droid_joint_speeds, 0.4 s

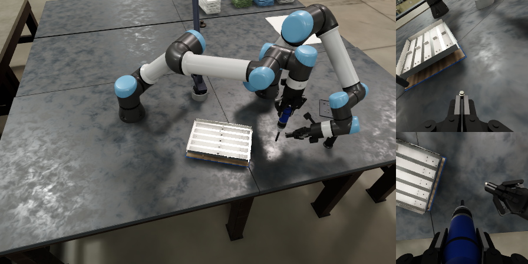R joints 46 47 31 79 90 -129, 520 246 288, 0 -1 -100, 9 100 -1, 38. L joints -25 25 108 79 61 -7, 489 344 79, -43 -75 -51, -66 64 -38, 2. Camera 1227 -321 1076, -65 16 -74, 24 97 0

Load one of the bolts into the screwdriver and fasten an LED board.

[0.00, 0.00, 0.00, 0.00, 0.00, 0.00, 1.00, 0.24, 0.36, -0.32, -0.33, -0.31, 0.70, 1.00]
